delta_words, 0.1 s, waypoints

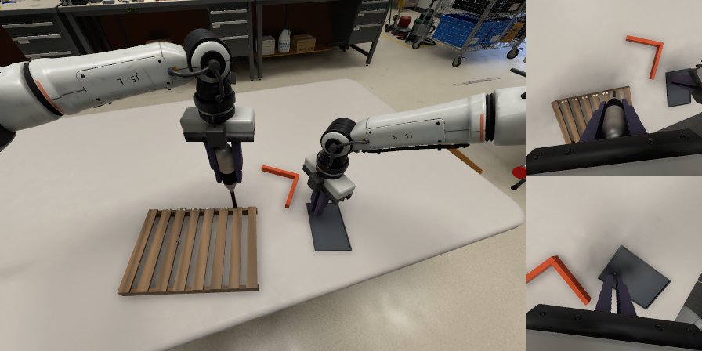R 153 522 337, 0 100 -1, 47 0 -89, 9. L -81 375 337, 1 100 -2, 100 -1 -2, 36. Base. Head 1 48. Camera 544, 0 74 67, 100 0 0

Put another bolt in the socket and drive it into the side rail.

R down 6 away 1 tipaway 0 close 2 L up 1 cw 1 close 10 B500500500 E501500
